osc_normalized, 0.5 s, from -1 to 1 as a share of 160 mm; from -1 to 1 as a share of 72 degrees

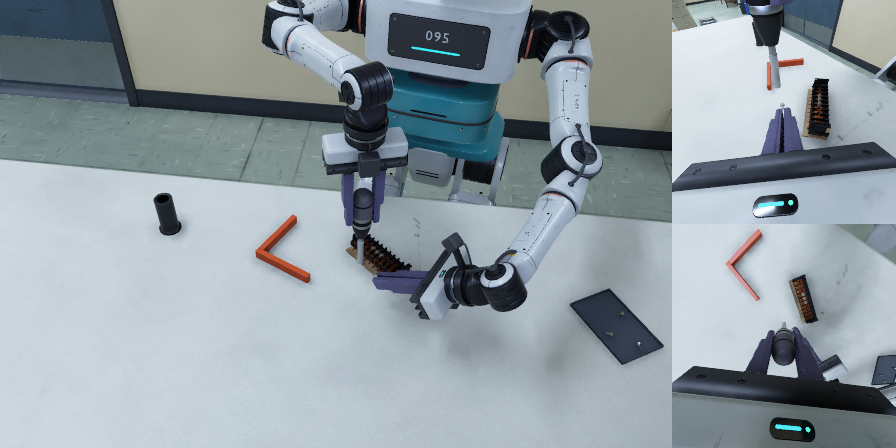R 556 -32 216, 0 0 -100, -48 88 0, 35. L 564 16 65, -25 -81 -53, -96 26 6, 3. Base. Camera 1307 172 961, -67 -23 -70, -32 95 0

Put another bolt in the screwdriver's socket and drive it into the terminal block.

[0.000, 0.000, 0.000, 0.000, 0.000, 0.000, 0.60, -0.022, -0.183, 0.006, -0.017, -0.027, -0.017, 1.00, 0.000, 0.000, 0.000]
